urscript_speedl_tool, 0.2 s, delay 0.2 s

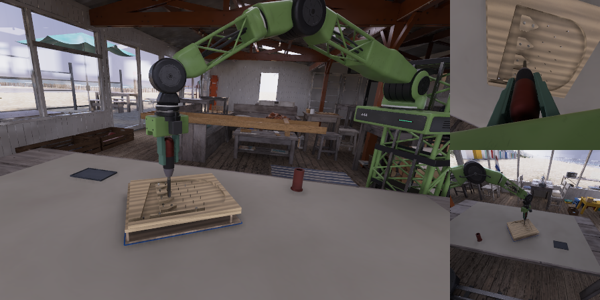R -154 218 617, 1 100 -1, 67 0 74, 32. Base. Camera 379, 1 26 96, 100 -5 0

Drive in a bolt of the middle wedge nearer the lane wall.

speedl(in_tool([0.000, 0.000, 0.000, 0.00, 0.00, 0.00]), a=5)
rq_move(255)
set_base([0.000, 0.000, 0.00])
